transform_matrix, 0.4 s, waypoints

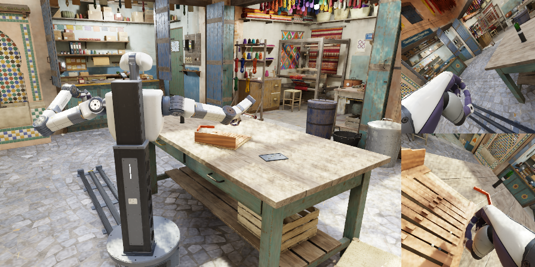R 519 -599 81, -1 0 -100, 49 87 0, 0, tips 17 40 106, 19 51 108, 7 44 64, -10 42 57, -21 42 52. L 480 461 252, 42 -7 -91, -89 16 -42, 0, tips 18 -40 106, 20 -51 108, 7 -44 64, -10 -42 57, -21 -41 52. Base. Camera -1474 -405 609, 96 3 -28, 3 -100 -1
right matrix: -0.874 0.485 -0.007 0.519 0.485 0.874 0.001 -0.599 0.007 -0.003 -1.000 0.081; gripper: 0.000; thumb: 0.017 0.040 0.106; index: 0.019 0.051 0.108; middle: 0.007 0.044 0.064; ring: -0.010 0.042 0.057; little: -0.021 0.042 0.052
left matrix: -0.174 -0.892 0.417 0.480 -0.985 0.159 -0.070 0.461 -0.004 -0.423 -0.906 0.252; gripper: 0.000; thumb: 0.018 -0.040 0.106; index: 0.020 -0.051 0.108; middle: 0.007 -0.044 0.064; ring: -0.010 -0.042 0.057; little: -0.021 -0.041 0.052
base: 0.000 0.000 0.000

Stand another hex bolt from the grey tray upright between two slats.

right matrix: -0.875 0.484 -0.003 0.519 0.484 0.875 0.000 -0.598 0.003 -0.002 -1.000 0.134; thumb: 0.018 0.043 0.105; index: 0.020 0.048 0.106; ring: -0.011 0.042 0.058; little: -0.021 0.041 0.052
left thumb: 0.018 -0.044 0.104; index: 0.020 -0.047 0.105; middle: 0.007 -0.044 0.065; little: -0.021 -0.040 0.053
